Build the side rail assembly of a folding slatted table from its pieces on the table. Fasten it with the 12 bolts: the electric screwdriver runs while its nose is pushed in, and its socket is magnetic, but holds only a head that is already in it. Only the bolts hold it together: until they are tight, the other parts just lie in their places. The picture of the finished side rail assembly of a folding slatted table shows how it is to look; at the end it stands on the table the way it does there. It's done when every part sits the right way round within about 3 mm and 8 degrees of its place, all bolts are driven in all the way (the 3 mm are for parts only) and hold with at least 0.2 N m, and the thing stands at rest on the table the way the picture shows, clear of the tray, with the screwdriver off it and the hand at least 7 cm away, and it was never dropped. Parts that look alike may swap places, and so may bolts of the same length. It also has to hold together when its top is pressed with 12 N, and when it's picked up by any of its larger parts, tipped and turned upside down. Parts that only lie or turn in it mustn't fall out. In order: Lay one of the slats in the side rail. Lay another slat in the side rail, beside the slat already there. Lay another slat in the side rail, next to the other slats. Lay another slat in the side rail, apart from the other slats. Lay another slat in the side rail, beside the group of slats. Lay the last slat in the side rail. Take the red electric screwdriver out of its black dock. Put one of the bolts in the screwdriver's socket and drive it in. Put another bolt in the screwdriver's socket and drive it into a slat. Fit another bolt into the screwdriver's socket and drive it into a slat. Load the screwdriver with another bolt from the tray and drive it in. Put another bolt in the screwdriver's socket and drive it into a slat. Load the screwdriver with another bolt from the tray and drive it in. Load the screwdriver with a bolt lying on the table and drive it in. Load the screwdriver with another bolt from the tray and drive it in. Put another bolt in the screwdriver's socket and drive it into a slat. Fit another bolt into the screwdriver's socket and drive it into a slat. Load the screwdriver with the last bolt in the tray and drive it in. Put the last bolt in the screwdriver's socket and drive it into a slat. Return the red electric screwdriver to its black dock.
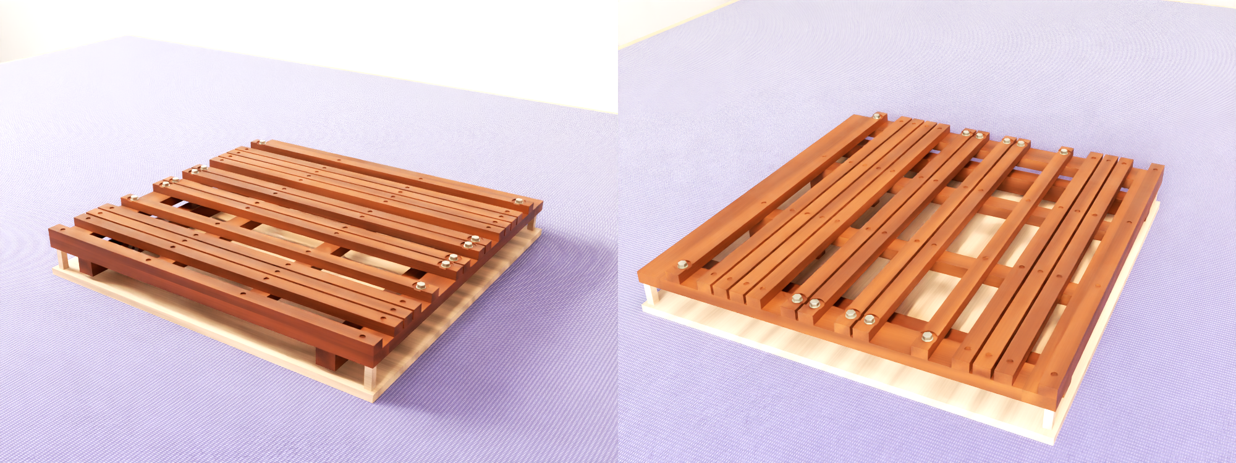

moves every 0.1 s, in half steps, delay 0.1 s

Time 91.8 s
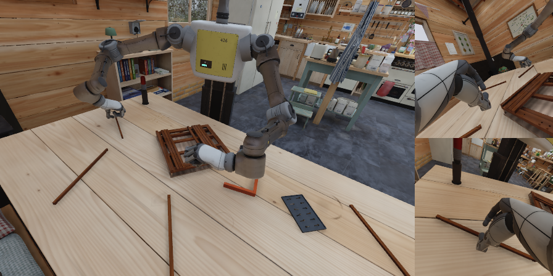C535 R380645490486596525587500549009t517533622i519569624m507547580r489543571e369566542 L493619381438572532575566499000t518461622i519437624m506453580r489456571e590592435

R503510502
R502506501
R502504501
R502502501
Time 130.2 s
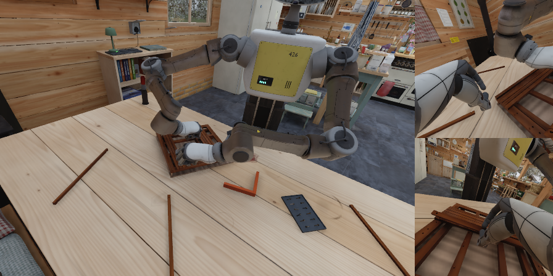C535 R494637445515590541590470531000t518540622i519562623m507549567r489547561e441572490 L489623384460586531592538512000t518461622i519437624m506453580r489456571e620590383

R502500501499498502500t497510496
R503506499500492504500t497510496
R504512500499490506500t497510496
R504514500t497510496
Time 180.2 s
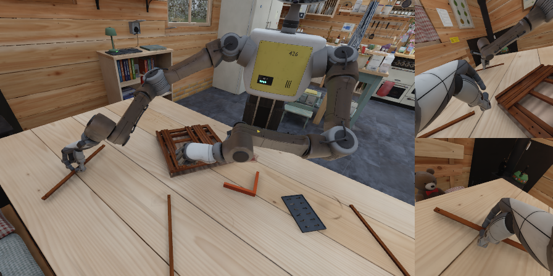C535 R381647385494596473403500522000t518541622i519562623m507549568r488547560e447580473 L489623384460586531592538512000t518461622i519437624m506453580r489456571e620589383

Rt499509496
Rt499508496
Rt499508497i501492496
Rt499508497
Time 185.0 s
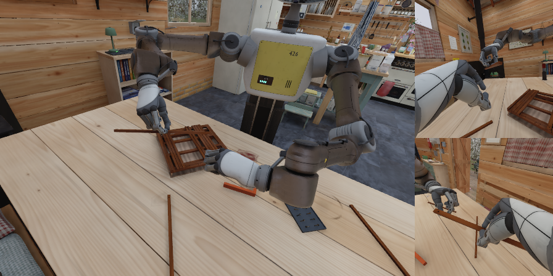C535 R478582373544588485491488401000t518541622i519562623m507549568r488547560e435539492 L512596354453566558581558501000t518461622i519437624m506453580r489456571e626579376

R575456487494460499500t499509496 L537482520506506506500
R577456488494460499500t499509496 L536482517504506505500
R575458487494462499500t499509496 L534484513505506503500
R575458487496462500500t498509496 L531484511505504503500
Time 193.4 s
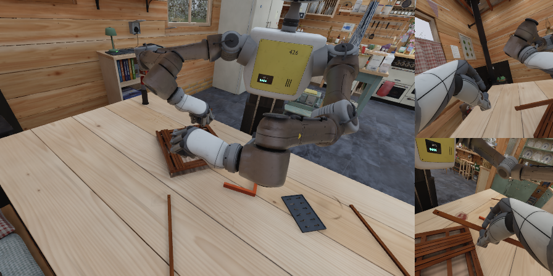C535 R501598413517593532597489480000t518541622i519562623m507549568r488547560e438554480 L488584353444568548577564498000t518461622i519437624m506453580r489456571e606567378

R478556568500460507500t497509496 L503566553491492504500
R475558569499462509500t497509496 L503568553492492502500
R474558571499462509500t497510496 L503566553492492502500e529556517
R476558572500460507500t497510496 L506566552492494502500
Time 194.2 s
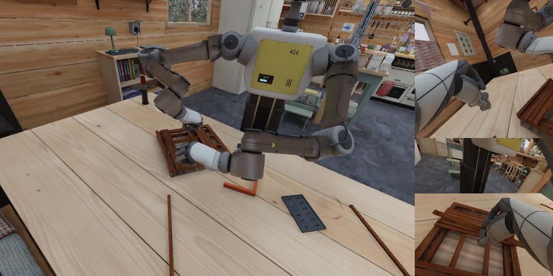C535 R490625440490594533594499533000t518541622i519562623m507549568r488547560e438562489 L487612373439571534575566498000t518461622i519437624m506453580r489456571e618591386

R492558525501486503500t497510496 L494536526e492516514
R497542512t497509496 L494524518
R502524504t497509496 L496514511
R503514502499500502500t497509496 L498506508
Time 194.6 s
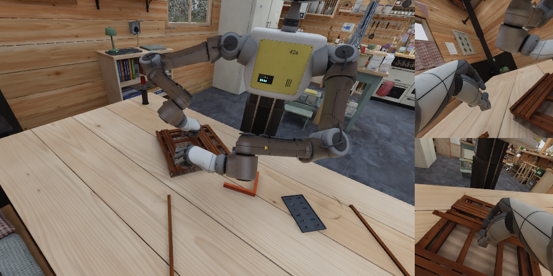C535 R488635443487594533592499539000t518541622i519562623m507549568r488547560e440567490 L485619376438572532575566498000t518461622i519437624m506453580r489456571e617594388

R503508502t497510496 L499502506
R502506501t497510496 L500502504
Rt497509496 L499500502
R503502502t497509496
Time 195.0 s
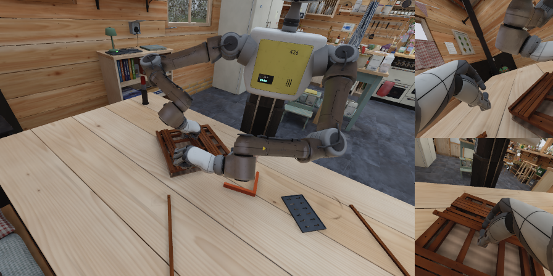C535 R488637443487594532592500539000t518541622i519562623m507549568r488547560e440568490 L484620377438572532575566498000t518461622i519437624m506453580r489456571e616594389

Rt497509496 L501498503
Rt497510496
Rt497510496
Rt497509496
Rt497509496
Rt497509496
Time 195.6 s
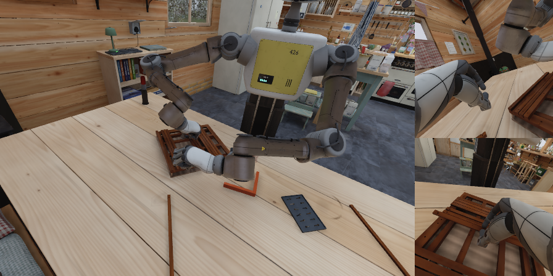C535 R488637443487594532592500539000t518541622i519562623m507549568r488547560e440568490 L484620377438572532575566498000t518461622i519437624m506453580r489456571e616594389

Rt497510496
Rt497510496
Rt497509496
Rt497509496
Rt497510496
Rt497510496
Rt497510496
Rt497509496
Rt497509496
Rt497510496
Rt497510496
Rt497510496
Rt497509496
Rt497509496
Rt497510496
Rt497510496i502492497
Rt497510496
Rt496509496
Rt497509496
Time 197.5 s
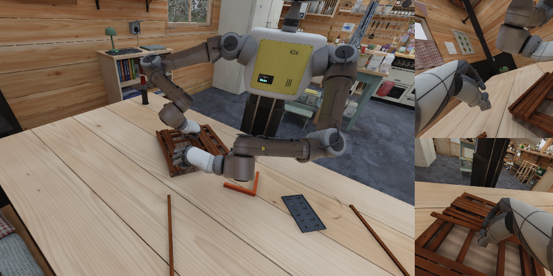C535 R488637443487594532592500539000t518541622i520562623m507549568r488547560e440568490 L484620377438572532575566498000t518461622i519437624m506453580r489456571e616594389

Rt496509496
Rt496509496
Rt496509496
Rt496509496
Rt497509496
Rt497509496
Rt497509496
Rt497509496
Rt497509496
Rt497509496
Rt497509496
Rt497509496
Rt497509496
Rt497509496
Rt497509496
Rt497509496
Rt497509496
Rt497509496
Rt497509496
Rt497509496
Rt497509496
Rt497509496
Rt497509496
Rt497509496
Rt497509496
Rt497509496
Rt497509496
Rt497509496
Rt497509496
Rt497509496
Rt497509496
Rt497509496
Rt497509496
Rt497509496
Rt497509496
Rt497509496
Rt497509496
Rt497509496
Rt497509496
Rt497509496
Rt497509496
Rt497509496
Rt497509496
Rt497509496
Rt497509496
Rt497509496
Rt497509496
Rt497509496
Rt498509496
Rt498509496
Rt498509496
Rt498509496
Rt498509496
Rt498509496
Rt498509496
Rt498509496
Rt498509496
Rt498509496
Rt498509496
Rt498509496
Rt498509496
Rt498509496
Rt498509496
Rt498509496
Rt498509496
Rt498509496
Rt498509496
Rt498509496
Rt498509496
Rt498509496
Rt498509496
Rt498509496
Rt498509496
Rt498509496
R501500498499504502500t498509496
R502502497499508502500t498509496
R502504497500510500500t498509496
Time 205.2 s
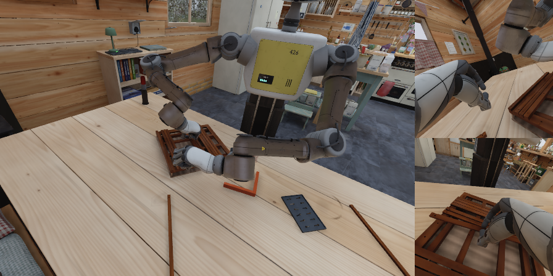C535 R488637443487594532593500537000t518541622i520562624m507549568r488547560e440568490 L484620377438572532575566498000t518461622i519437624m506453580r489456571e616594389

R501506498500512500500t498509496
R501508498t498509496
R502510501t498509496
R503510502t498509496
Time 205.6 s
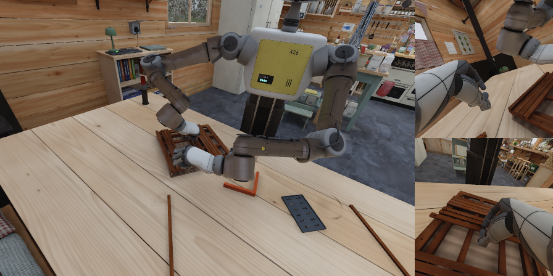C535 R488639442489594533595500531000t518541622i520562624m507549568r488547560e440568491 L484620377438572532575566498000t518461622i519437624m506453580r489456571e616594389

R503508502t498509496
R502506501t498509496
R502504501t498509496
R502502501t498509496
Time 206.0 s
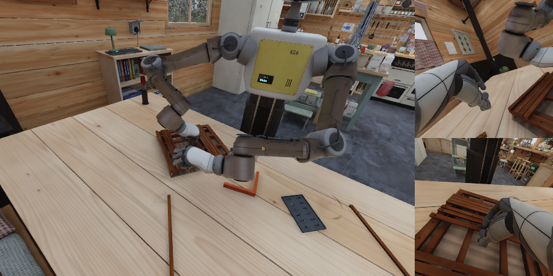C535 R488641442489594533595500531000t518541622i520562624m507549568r488547560e441570491 L484620377438572532575566498000t518461622i519437624m506453580r489456571e616594389

R503502499t498509496
Rt498509496
R502500501t498509496
R502498504t498509496
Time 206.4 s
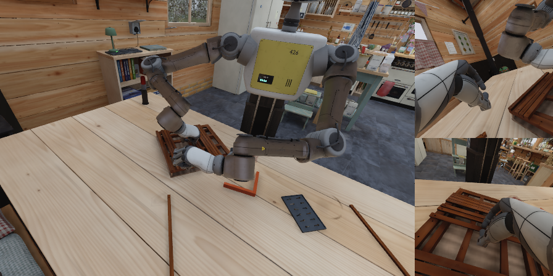C535 R488642442489594533595500531000t518541622i520562624m507549568r488547560e441570491 L484620377438572532575566498000t518461622i519437624m506453580r489456571e616594389

R501498505t498509496
Rt498509496 L503496502
R502500501t499509496
Rt499509496
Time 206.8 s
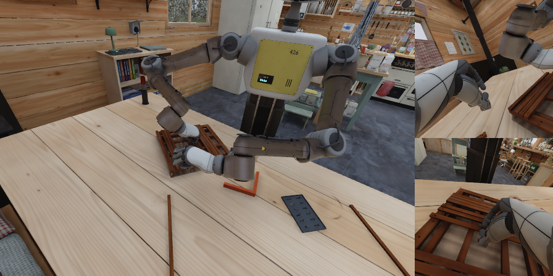C535 R488642443489594533595500531000t518541622i520562624m507549568r488547560e441570491 L484620377438572532575566498000t518461622i519437624m506453580r489456571e616594389

R503498499t499509496
Rt499509496
Rt499509496
Rt499509496
Rt499509496
Rt499509496
Rt499509496
Rt499509496
Rt499509496
Rt499509496
Rt499509497
Rt499509497
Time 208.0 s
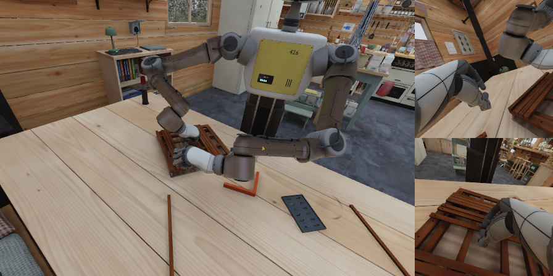C535 R488642442489594533595500531000t518541622i520562624m507549568r488547560e441570491 L484620377438572532575566498000t518461622i519437624m506453580r489456571e616594389

Rt499509496
Rt499509496
Rt499509496
Rt499509496
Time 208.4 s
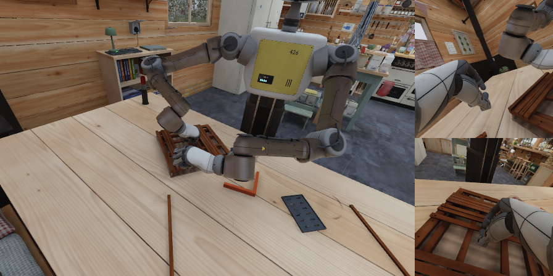C535 R488642442489594533595500531000t518541622i520562624m507549568r488547560e441570491 L484620377438572532575566498000t518461622i519437624m506453580r489456571e616594389

Rt499509496
Rt499509496
Rt499509496
Rt499509496
Rt499509496
Rt499509496
Rt499509496
Rt499509496
Rt499509496
Rt499509496
Rt499509496
Rt499509496
Rt499509496
Rt499509496
Rt499509496
Rt499509496
Rt499506497i500494497
Rt500502499i500498499
Rt500499500i500501500
hold
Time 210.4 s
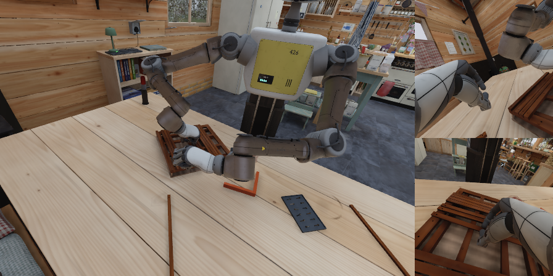C535 R488642442489594533595500531000t518541622i520562623m507549568r488547560e441570491 L484620377438572532575566498000t518461622i519437624m506453580r489456571e616594389

Rt500499500i500502500
Rt500499500
Rt500497500i500503500m500500501
Rt499497500i499501500m500499505r500498505
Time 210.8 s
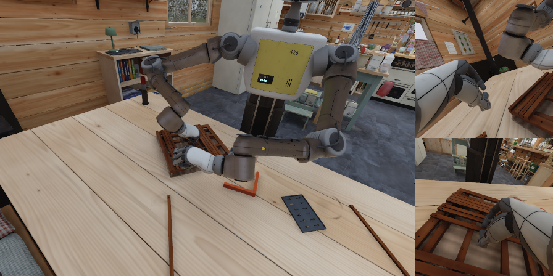C535 R488642442489594533595500531001t518540622i520564623m507549568r488547560e441570491 L484620377438572532575566498000t518461622i519437624m506453580r489456571e616594389

Rm500499506r501497507
Rm500500506r501497507
R502496501t500497500i500502500m500500506r500499506
Rm500500502r500500504
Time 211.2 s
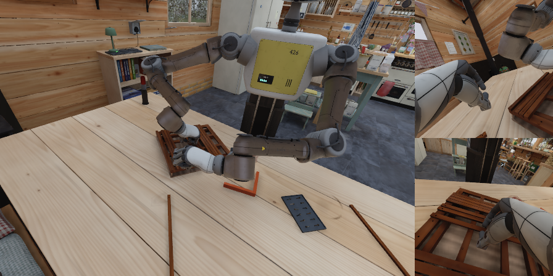C535 R488642442489594533595500531004t517536622i519566623m507548576r489543569e441570491 L484620377438572532575566498000t518461622i519437624m506453580r489456571e616594389

Rm500500502
Ri499500500m500500502
hold
R502494501m500500502
R502490501m500500502
R502484501
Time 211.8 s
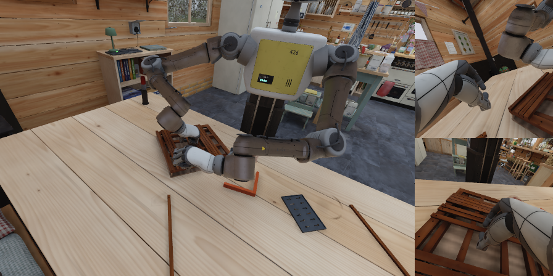C535 R488641442489594533595500531006t517534622i518567624m507547579r489544571e441570491 L484620377438572532575566498000t518461622i519437624m506453580r489456571e616594389

R503482502
hold
hold
R502498501
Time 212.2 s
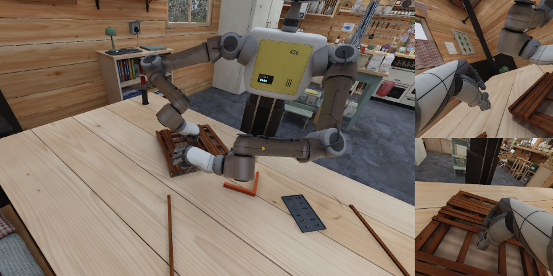C535 R488639442489594533595500531006t517534622i518567624m507547580r489544571e440569491 L484620377438572532575566498000t518461622i519437624m506453580r489456571e616594389

hold
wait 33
R504498498t500499500i500501500
R513498482499500497500
R522498464497498493500t500498500i500501500
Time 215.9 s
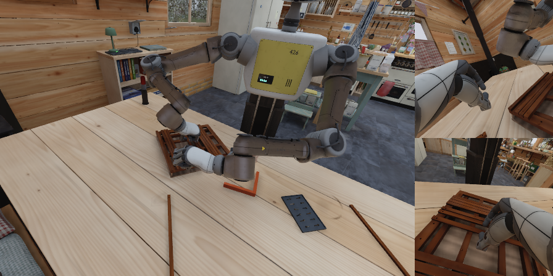C535 R489639441490594533595500531007t517534622i518568624m507547580r489544571e441570490 L484620377438572532575566498000t518461622i519437624m506453580r489456571e616594389

R526498453495498492500t500498500i500502500
R526498453497498493500
R525498454497498493500t499497500i499503500
R526498457495498492500t500498500i500501500
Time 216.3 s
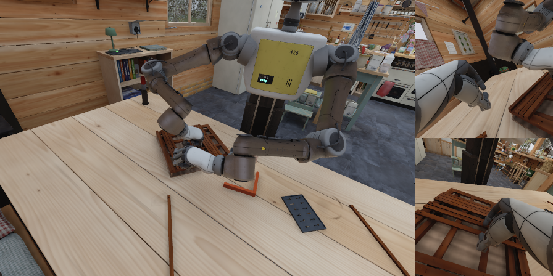C535 R495639431494595531594495533011t517532622i518570624m507547580r489544571e444575481 L484620377438572532575566498000t518461622i519437624m506453580r489456571e616594389

R527498455495496492500t499497500i499503500
R526498453497496493500t500499500i500501500
R527498451497498493500t499497500i499503500
R524498456495498492500i500502500e515506455
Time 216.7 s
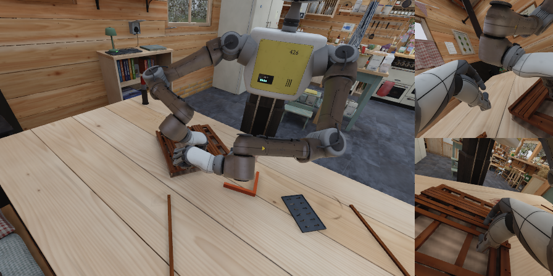C535 R500639420499596529593490535015t516529622i518573624m507547580r489544571e447579472 L484620377438572532575566498000t518461622i519437624m506453580r489456571e616594389

R516498473e498470461
Re483438462
Re479422464
Re485420463
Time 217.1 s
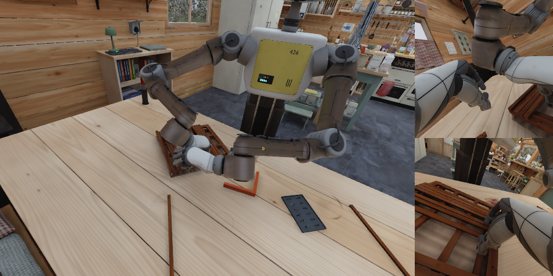C535 R502639417501596528593489536017t516527622i518574624m507547580r489544571e445568465 L484620377438572532575566498000t518461622i519437624m506453580r489456571e616594389

Re490422462
Re494428459
Re501430456
Re506432455
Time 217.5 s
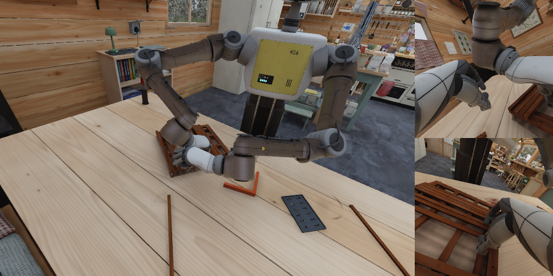C535 R502639417501596527593489536017t516527622i518574624m507547580r489544571e444552456 L484620377438572532575566498000t518461622i519437624m506453580r489456571e616594389

R502496501e512434453
Re517440452
Re521440450
Re526442448 Le495500501
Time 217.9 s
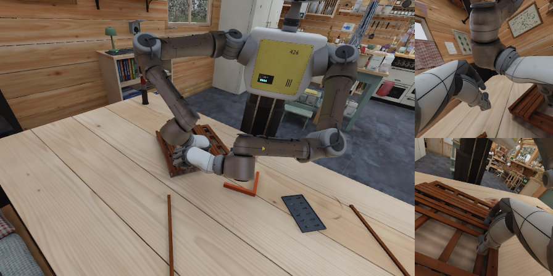C535 R502639417501596527593489536017t516527622i518574624m507547580r489544571e447538447 L484619377438572532575566498000t518461622i519437624m506453580r489456571e616594389

Re532446447
R505496496t500498500i500502500e535452446 Le493494503
R512498479499498497500
R519494465499498495500t500499500e523504465
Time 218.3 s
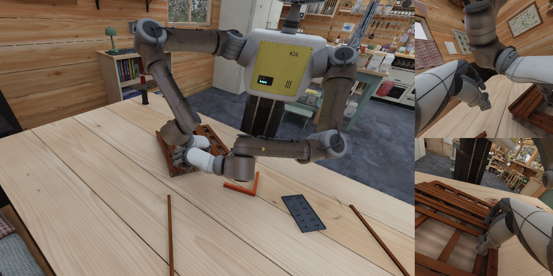C535 R503639414502596527592488536019t516526622i518576624m507547580r489544571e453529438 L484619377438572532575566498000t518461622i519437624m506453580r489456571e616594389

R515504479
R507504492e512504484
R503504502
hold
